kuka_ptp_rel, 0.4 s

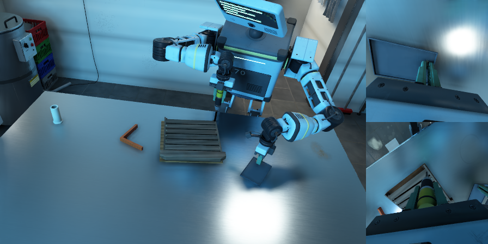R joints 126 29 -88 128 98 -91 98, 355 -82 190, 0 0 -100, 0 100 0, 32. L joints 88 37 -70 98 66 -94 131, 512 191 15, 0 0 -100, -97 25 0, 6. Torso joints 381. Base. Camera 1493 109 937, -74 -24 -63, -36 93 7

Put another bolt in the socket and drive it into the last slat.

R: GRIP(14.6)
L: PTP_REL {A1 -0.02, A2 -0.05, A3 -0.03, A4 -0.10, A5 -0.01, A6 0.04, A7 -0.05}
L: GRIP(3.4)
